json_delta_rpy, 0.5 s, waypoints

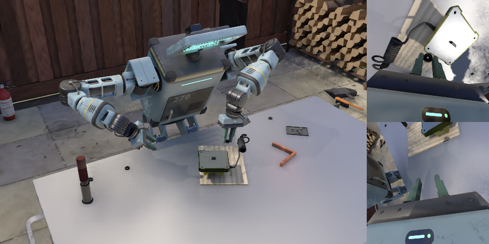R 351 -321 163, 0 70 -71, 86 -36 -35, 34. L 472 -12 159, -1 -17 -99, -9 -98 17, 22. Base. Camera 1717 -903 1170, -75 40 -52, 48 88 0

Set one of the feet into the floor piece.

{"right": {"position": {"x": -41.1, "y": -112.8, "z": -32.4}, "rotation": {"roll": -18.6, "pitch": 0.4, "yaw": 0.3}}, "left": {"position": {"x": 4.8, "y": -10.6, "z": -29.4}, "rotation": {"roll": 9.8, "pitch": -0.4, "yaw": -4.4}, "grip": 0.00}, "base": {"forward": 0.1, "left": 0.0, "turn_left": 0.0}}
